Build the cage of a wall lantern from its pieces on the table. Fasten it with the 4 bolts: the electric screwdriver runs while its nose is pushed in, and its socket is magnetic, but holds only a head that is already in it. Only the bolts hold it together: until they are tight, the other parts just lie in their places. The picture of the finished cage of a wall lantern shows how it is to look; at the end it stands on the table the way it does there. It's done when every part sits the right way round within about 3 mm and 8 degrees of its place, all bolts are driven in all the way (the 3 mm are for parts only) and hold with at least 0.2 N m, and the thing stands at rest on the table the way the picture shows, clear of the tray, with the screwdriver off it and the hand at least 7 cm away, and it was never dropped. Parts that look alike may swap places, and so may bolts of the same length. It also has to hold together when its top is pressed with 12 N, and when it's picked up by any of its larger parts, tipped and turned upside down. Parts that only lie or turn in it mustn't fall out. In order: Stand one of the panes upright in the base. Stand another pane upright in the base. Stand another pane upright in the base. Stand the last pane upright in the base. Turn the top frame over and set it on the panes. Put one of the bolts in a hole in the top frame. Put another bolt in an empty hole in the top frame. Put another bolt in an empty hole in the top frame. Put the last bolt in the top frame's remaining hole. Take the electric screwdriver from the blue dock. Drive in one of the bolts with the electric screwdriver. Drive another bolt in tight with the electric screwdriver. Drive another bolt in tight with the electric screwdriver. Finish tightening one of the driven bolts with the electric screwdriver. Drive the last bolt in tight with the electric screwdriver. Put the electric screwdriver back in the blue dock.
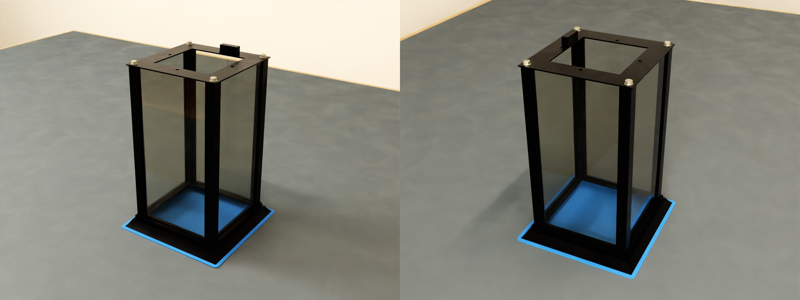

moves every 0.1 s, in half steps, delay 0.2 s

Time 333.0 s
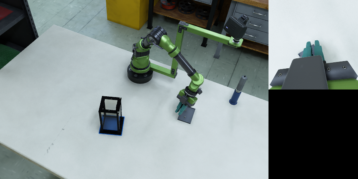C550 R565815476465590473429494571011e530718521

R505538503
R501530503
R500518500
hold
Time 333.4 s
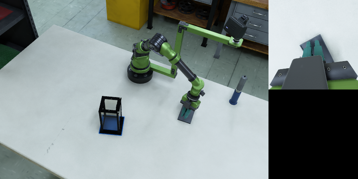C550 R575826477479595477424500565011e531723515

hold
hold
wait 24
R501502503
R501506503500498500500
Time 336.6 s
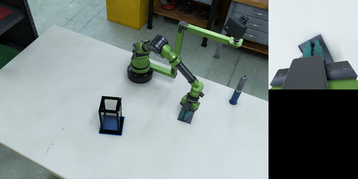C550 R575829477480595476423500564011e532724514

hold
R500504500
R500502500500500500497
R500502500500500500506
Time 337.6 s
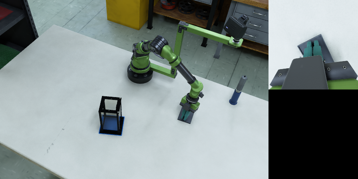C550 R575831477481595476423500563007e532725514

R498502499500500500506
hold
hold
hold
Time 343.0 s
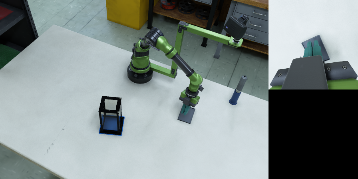C550 R572815476485596476419502559006e526718520

R461412480503478486500
R453412482501476485500
R447414484501472485500
R446420488499472484500
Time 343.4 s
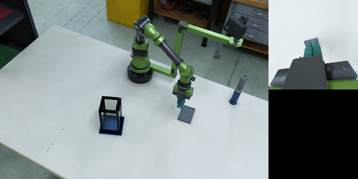C550 R565798473498597477412509547006e513709532

R445422490498472483500
R444424487496470482500
R442424481492468480500e493492544
R439424480490468479500
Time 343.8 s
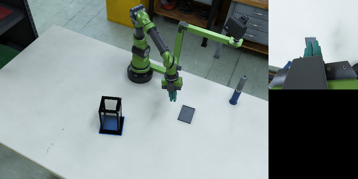C550 R551777470518596477406523525006e507703548

R433428481489468478500
R432434483484466478500
R430440484481466477500
R425446484478466477500
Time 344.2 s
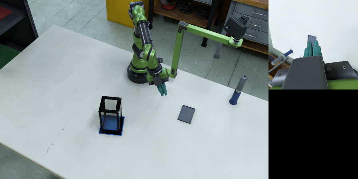C550 R538761466539589476408540499006e505702556

R419450483474466476500
R415458481468468475500e386538491
R411468481465470475500
R407478484463472476500
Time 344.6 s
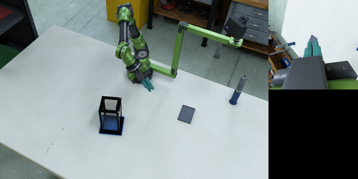C550 R520749462561575474421553468006e490705555

R409490485459474474500
R411502486456476475500
R412514488456480477500
R412526491455484479500
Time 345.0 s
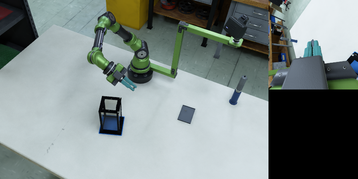C550 R500745459579552469441551437006e466718554

R412538491452486480500
R414546492454490481500
R419550492455494482500
R425556493458496485500
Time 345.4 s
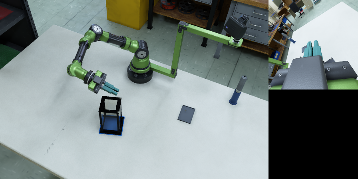C550 R483750457589530465456536418006e447738553

R430562496460498486500
R439566500464500486500
R449566503471500490500
R470558502482500495500
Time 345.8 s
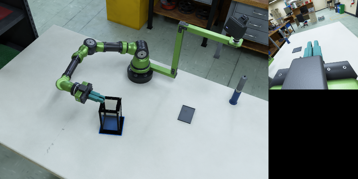C550 R464764456593504462462509408006e439761551

R487548498492500498500
R497536496
R502528496
R503518499
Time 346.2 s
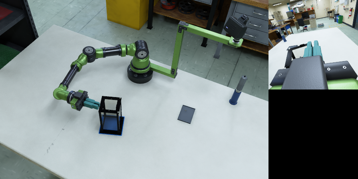C550 R458776456593496462462500407006e437774549

R503510499
hold
hold
hold
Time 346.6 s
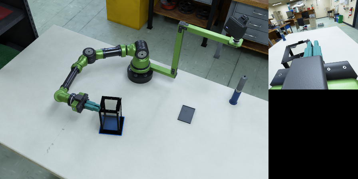C550 R458780456593496462462500407006e437776549

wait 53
R500502500
R501502498
R503502499
hold
R500502500
R498502499
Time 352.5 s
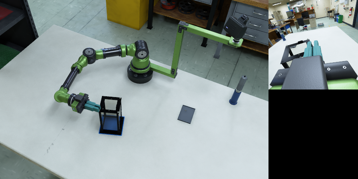C550 R459780456593496462462500407006e437776548

R500504500
R499504502
R499504502
hold
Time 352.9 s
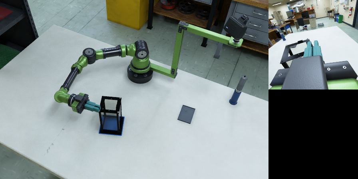C550 R459781456593496462462500407006e437776548

hold
hold
hold
hold
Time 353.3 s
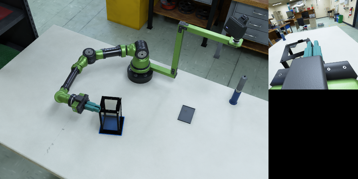C550 R459781456593496462462500407006e437777548

hold
hold
hold
hold
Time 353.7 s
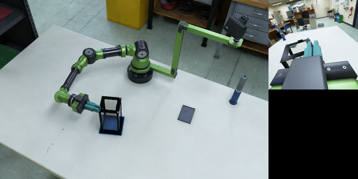C550 R459781456593496462462500407006e437777548

hold
hold
hold
hold
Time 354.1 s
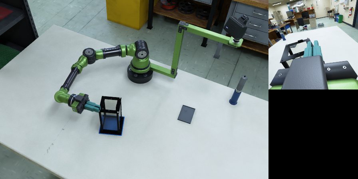C550 R459781456593496462462500407006e437777548

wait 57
R501500498
hold
hold
R500502500
R500504500
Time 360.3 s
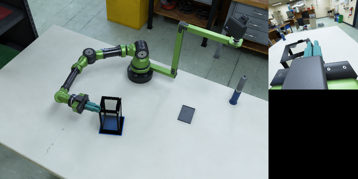C550 R459781456593496462462500407006e437777548

R500504500500500500514
R500500500500500500508
hold
hold
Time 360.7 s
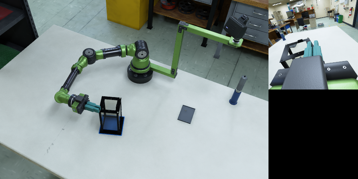C550 R459782456593496462462500407006e437777548

hold
hold
R500494500
R497478501
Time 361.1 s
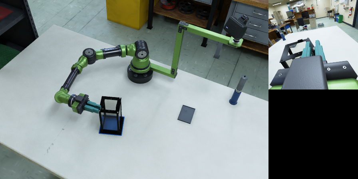C550 R459782456593496462462500407014e437777548

R497460501504500500500
R496450503513496500500
R509454500527492500500
R534472495542490501500
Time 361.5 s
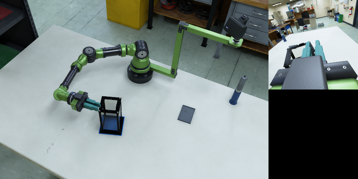C550 R458775456593497463463503407014e437774548

R552490491550490503497
R559498490552490504507
R558500492554492505500
R561502491554492505500
